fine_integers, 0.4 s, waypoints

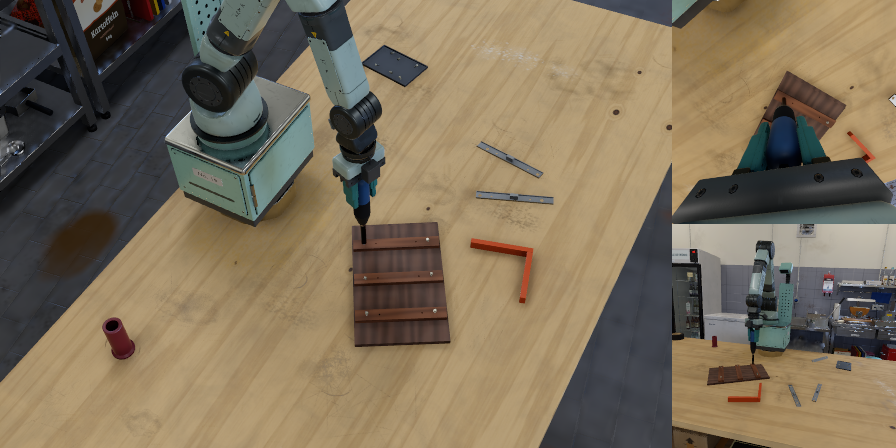R 309 -29 180, 0 0 -100, 34 94 0, 36. Camera 917 -1001 1465, -37 53 -77, 86 51 -6
30901,-2950,18023,5420,30942,52,3583

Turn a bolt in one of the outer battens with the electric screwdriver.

30883,-2948,17847,5420,30915,-75,0
